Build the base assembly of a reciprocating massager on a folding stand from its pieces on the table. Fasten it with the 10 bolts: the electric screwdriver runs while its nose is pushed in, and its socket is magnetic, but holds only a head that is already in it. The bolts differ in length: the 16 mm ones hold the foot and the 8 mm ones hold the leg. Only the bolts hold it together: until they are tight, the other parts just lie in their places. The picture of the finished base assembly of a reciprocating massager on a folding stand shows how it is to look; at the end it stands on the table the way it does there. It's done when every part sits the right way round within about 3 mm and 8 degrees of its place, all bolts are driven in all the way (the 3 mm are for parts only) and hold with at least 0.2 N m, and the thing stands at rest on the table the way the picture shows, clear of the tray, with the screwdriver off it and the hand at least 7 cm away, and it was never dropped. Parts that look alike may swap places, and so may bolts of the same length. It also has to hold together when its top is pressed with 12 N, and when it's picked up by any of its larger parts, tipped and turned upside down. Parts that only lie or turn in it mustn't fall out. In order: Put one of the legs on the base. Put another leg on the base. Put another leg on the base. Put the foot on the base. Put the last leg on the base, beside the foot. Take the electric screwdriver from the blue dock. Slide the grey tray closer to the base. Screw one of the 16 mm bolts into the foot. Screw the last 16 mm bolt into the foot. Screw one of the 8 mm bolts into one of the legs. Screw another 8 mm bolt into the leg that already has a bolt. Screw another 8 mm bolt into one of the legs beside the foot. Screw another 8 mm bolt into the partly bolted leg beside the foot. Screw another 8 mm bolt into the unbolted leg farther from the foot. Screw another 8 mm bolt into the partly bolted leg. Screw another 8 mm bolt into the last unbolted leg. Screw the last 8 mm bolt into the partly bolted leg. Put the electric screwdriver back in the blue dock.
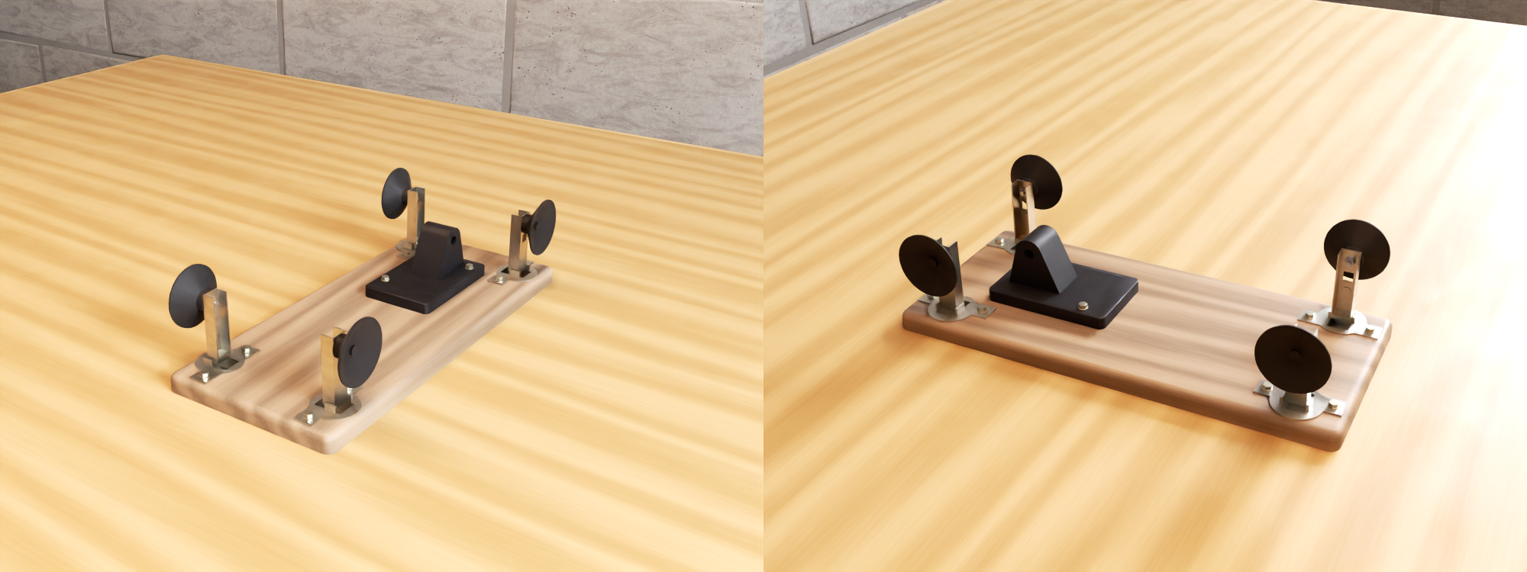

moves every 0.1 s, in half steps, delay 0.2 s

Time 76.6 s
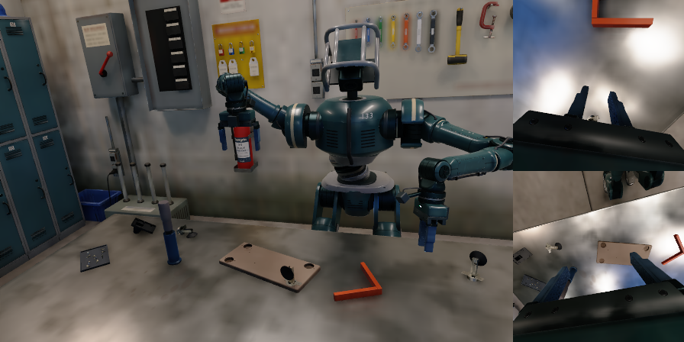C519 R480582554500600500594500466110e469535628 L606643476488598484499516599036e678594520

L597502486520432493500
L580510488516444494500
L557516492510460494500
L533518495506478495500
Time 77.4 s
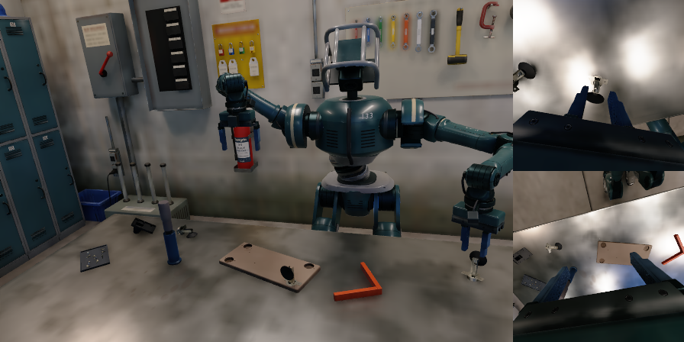C519 R480582554500600500594500466110e469535628 L635647472500600500437500578036e687593526

hold
L500500500
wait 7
L500502500
L500508500
L500518497
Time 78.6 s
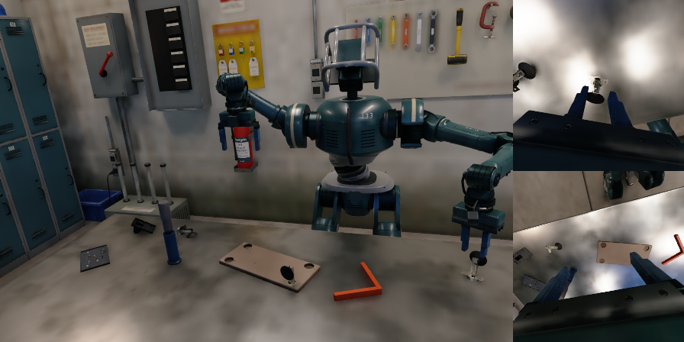C519 R480582554500600500594500466110e469535628 L635647472500600500437500578036e687593526

L500530497498500501500
L502538499
L503542500
L503542500
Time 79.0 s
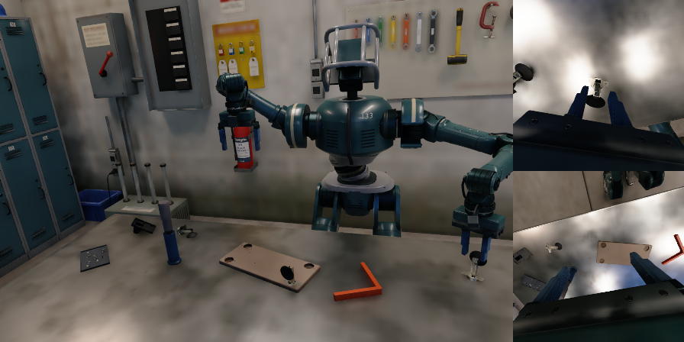C519 R479582554500600500594500466110e469535628 L635651472500600500437500578036e687594527

L502534499
L500526497
L499516498
L500508500
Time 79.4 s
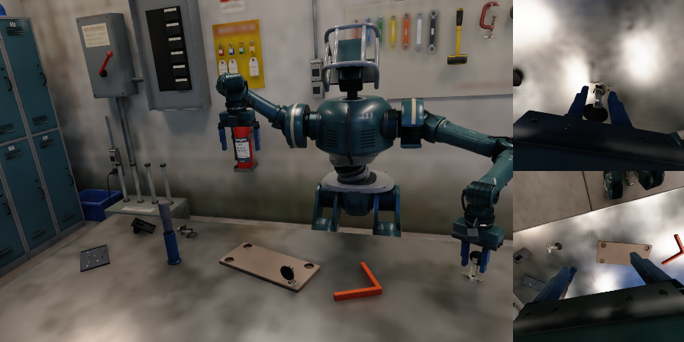C519 R480582554500600500594500466110e469535628 L636659472500600500437500578036e687597527

L500502500
hold
L500500500500500500464
hold
hold
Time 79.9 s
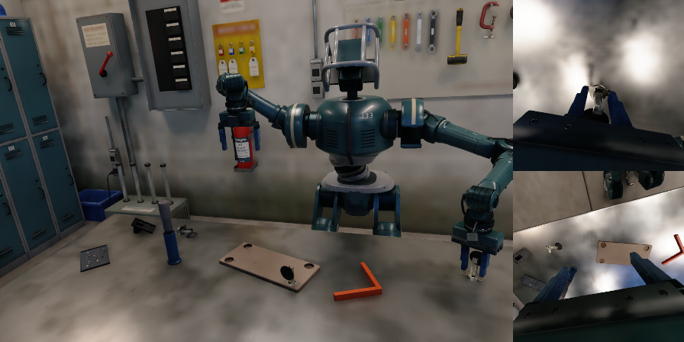C519 R480582554500600500594500466110e469535628 L636662472500600500437500578036e687598527

hold
hold
hold
hold
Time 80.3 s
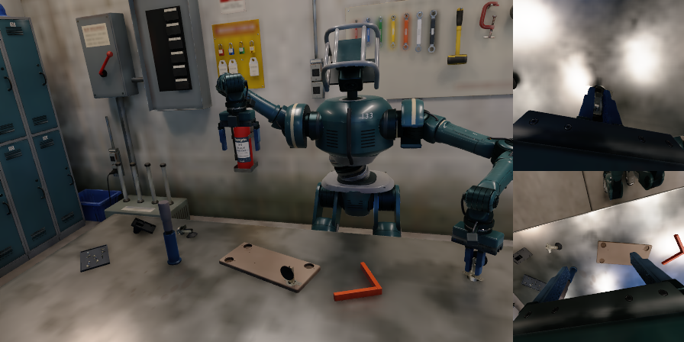C519 R480582554500600500594500466110e469535628 L636662472500600500437500578014e687598527

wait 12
L500494500
L500486500
L491472502
L480460504
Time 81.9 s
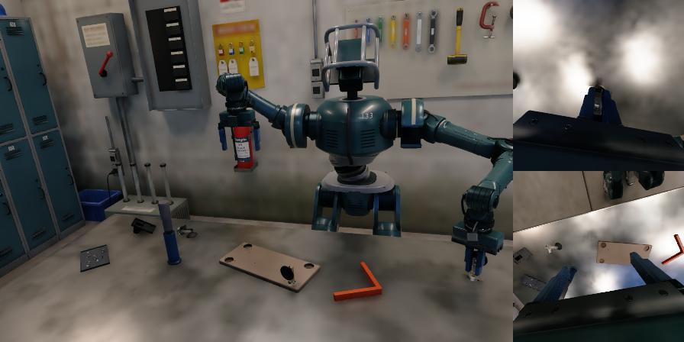C519 R480582554500600500594500466110e469535628 L636661472499600500437500578014e687598527

L460462509500498500500
L438470514498496501500
L419482520498496501500
L408490525498494501500
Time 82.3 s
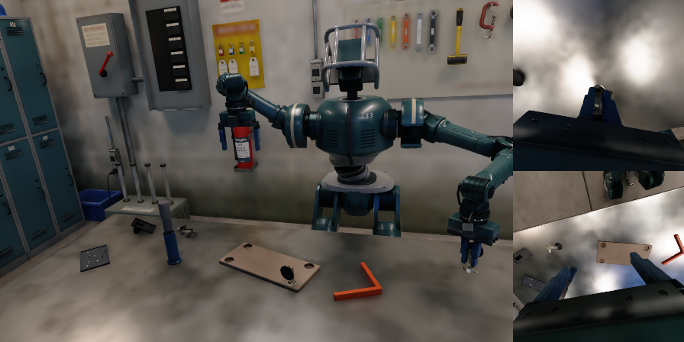C519 R480582554500600500594500466110e469535628 L631654473499600500436500577014e685596525

L403494526498494501500e448504468
L401496523498494501500
L402494522497494503500
L405492522497494503500
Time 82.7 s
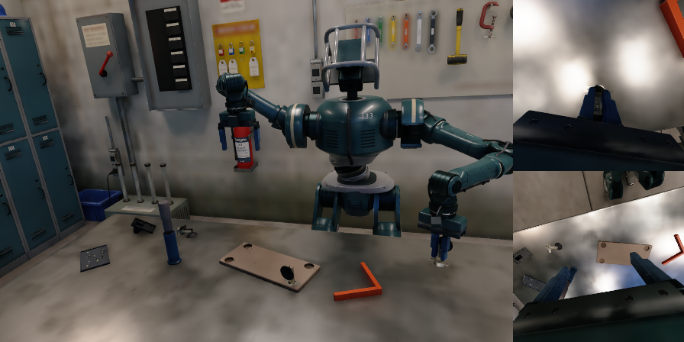C519 R480582554500600500594500466110e469536628 L612651478499600498433500575014e676598519

L405494522498494501500
L404496524498494501500
L402496525497494503500
L404496524497494503500
